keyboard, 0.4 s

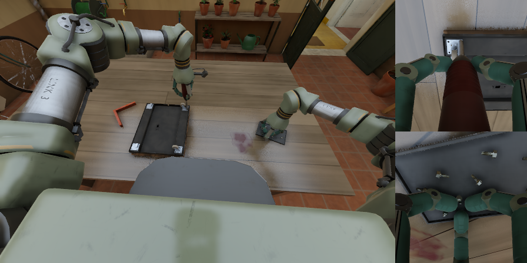R 369 606 363, -7 99 -8, 39 -5 -92, 11, tips 0 -14 132, 12 7 132, -12 7 133. L -59 455 503, 1 100 -2, 44 -2 -90, 26, tips 0 22 145, 17 -10 145, -18 -10 144. Base. Camera 1369, 0 85 53, 100 0 0

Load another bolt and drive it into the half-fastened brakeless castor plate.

R> f1 x3 thumb 0 2 -1 index -2 -2 -1 middle 3 -2 -2 L> x15
